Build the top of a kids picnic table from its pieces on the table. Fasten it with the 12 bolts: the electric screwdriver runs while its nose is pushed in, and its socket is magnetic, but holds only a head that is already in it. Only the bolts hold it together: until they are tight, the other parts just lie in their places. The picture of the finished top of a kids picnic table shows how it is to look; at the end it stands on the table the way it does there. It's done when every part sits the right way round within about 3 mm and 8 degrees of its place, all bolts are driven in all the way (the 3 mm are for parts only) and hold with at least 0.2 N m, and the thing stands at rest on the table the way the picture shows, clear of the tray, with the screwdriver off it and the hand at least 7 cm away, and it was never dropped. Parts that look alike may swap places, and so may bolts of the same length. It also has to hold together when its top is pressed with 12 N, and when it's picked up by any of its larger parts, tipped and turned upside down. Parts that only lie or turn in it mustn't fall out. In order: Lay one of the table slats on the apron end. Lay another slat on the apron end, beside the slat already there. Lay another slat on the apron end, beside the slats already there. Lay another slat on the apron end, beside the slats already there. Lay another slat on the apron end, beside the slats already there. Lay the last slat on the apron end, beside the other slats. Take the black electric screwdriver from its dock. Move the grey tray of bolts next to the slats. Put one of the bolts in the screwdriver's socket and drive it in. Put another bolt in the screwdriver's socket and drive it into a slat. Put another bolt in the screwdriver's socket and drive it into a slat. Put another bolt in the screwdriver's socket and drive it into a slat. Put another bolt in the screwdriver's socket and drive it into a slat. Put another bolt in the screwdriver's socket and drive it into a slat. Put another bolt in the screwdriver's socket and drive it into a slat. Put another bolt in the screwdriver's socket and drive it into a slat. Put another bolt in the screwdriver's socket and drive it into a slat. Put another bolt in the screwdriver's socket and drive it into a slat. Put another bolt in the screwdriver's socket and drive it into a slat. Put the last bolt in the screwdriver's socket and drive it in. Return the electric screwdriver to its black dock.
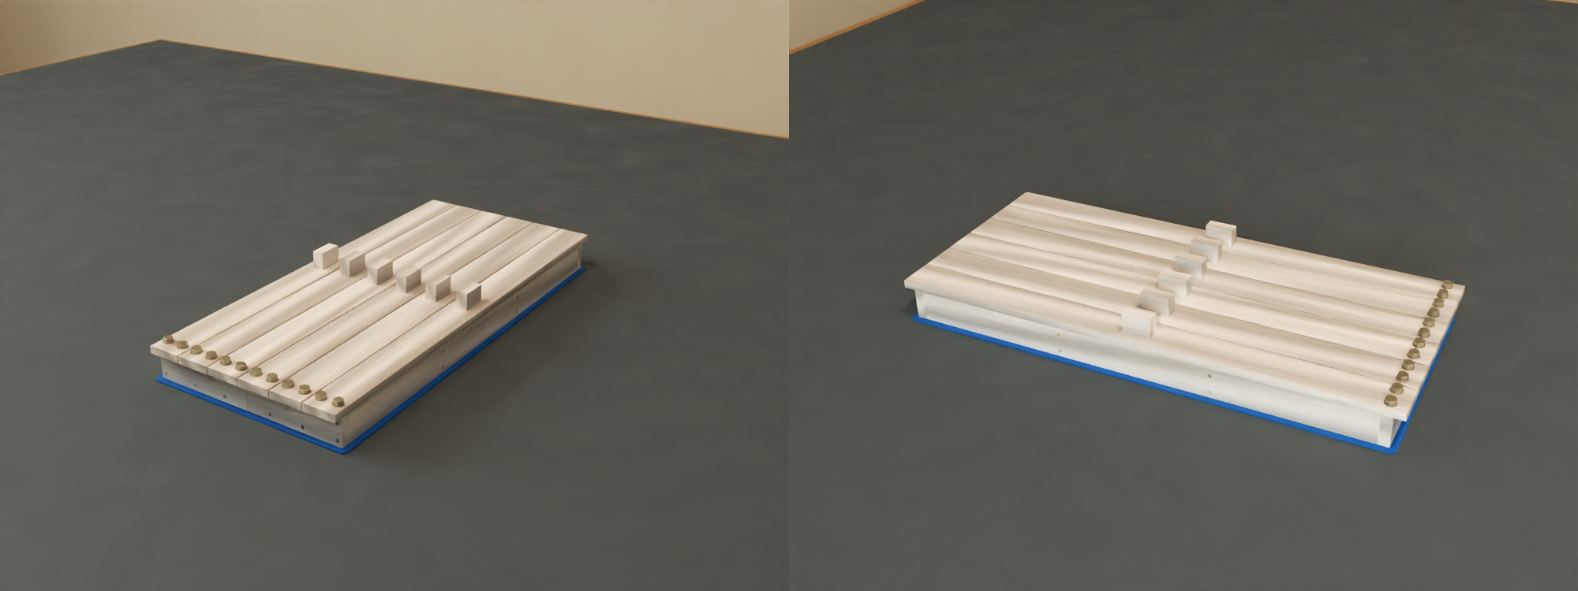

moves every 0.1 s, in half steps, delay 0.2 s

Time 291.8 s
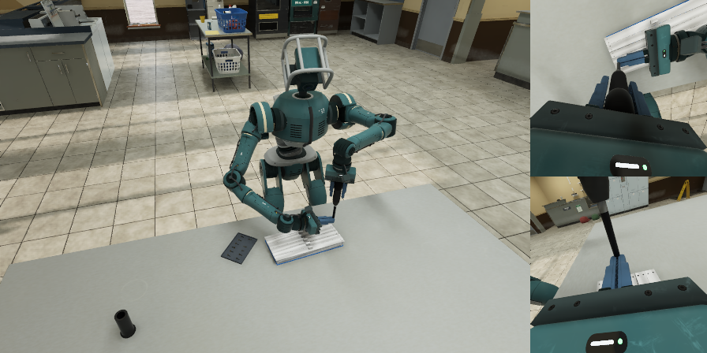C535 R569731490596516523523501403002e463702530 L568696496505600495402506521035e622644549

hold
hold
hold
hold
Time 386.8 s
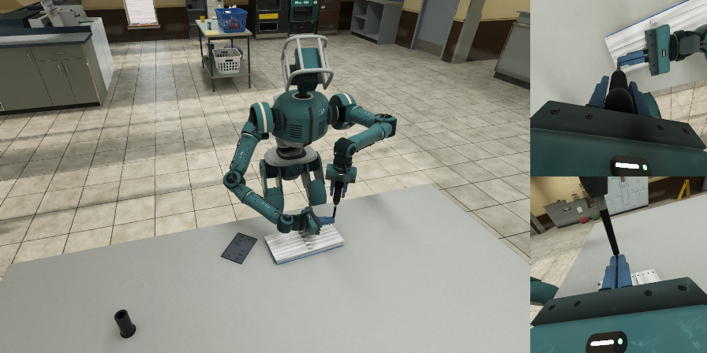C535 R570732490596516523523502403002e463702530 L568695496505600495402506521035e622644549

hold
L500502500
L500498500
L500496500
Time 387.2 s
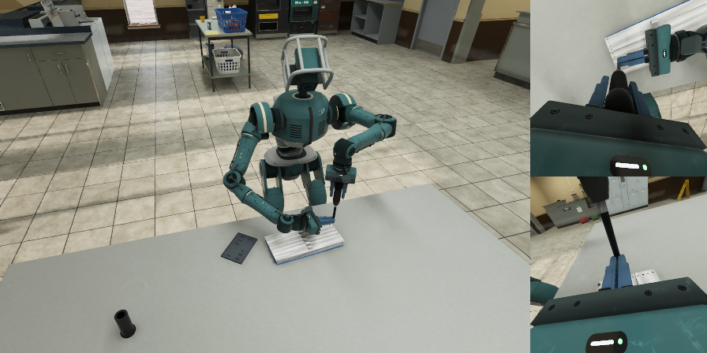C535 R570732490596516523523502403002e463702530 L568696495505600496402506521035e622644548

L500496500
hold
hold
hold
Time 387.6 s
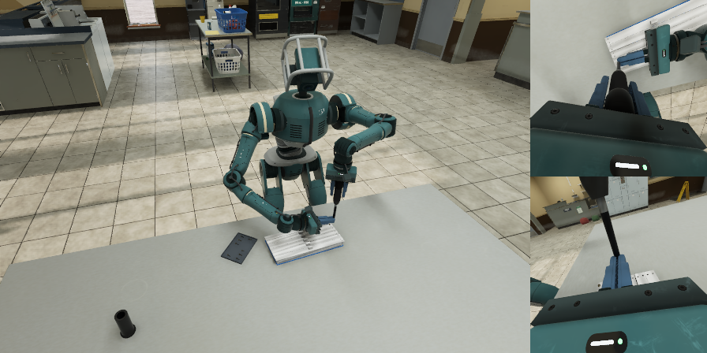C535 R570731490596516523523502403002e463702530 L568695495505600496402506521035e622644548

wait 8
R500498500499500499515
R501500501499500499507
hold
hold
